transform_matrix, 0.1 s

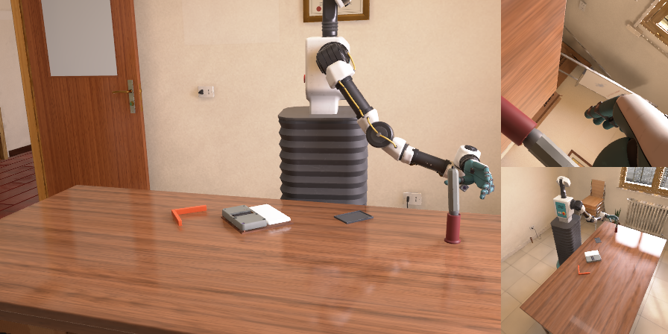R 441 -548 154, -62 -78 -10, 78 -61 -14, 96, tips 15 -12 123, 21 106 124, 4 106 126, -12 107 122, -28 104 102. Base. Camera 116 -2222 653, -20 95 -25, 98 20 -4
matrix: -0.047 0.781 -0.623 0.441 0.167 -0.609 -0.776 -0.548 -0.985 -0.140 -0.102 0.154; gripper: 0.096; thumb: 0.015 -0.012 0.123; index: 0.021 0.106 0.124; middle: 0.004 0.106 0.126; ring: -0.012 0.107 0.122; little: -0.028 0.104 0.102
base: 0.000 0.000 0.000

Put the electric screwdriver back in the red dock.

done
